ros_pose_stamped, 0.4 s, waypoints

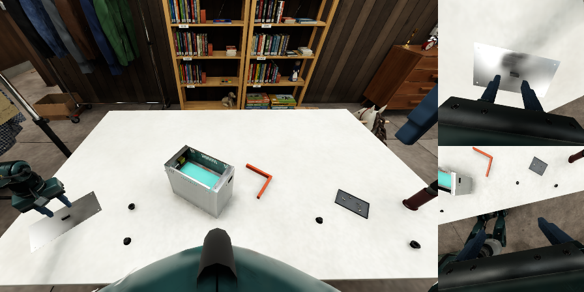R 281 -309 510, 0 0 -100, 0 -100 0, 110. L 408 575 64, -1 0 -100, -66 75 1, 44. Base. Camera 112 0 648, 73 -1 -69, -1 -100 0
right_pose: {position: {x: 0.2809, y: -0.3086, z: 0.5099}, orientation: {x: -1.000, y: 0.001, z: 0.000, w: 0.002}}
right_gripper: {position: 0.1100}
left_pose: {position: {x: 0.4076, y: 0.5752, z: 0.0644}, orientation: {x: 0.355, y: -0.935, z: -0.002, w: 0.004}}
left_gripper: {position: 0.0444}
base: {forward: 0.0000, left: 0.0000, turn_left: 0.000}

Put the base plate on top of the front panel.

right_pose: {position: {x: 0.2811, y: -0.3086, z: 0.5101}, orientation: {x: -1.000, y: 0.001, z: 0.000, w: 0.002}}
left_pose: {position: {x: 0.4047, y: 0.5848, z: 0.0399}, orientation: {x: 0.359, y: -0.933, z: -0.004, w: -0.001}}
base: {forward: -0.0001, left: 0.0000, turn_left: 0.000}
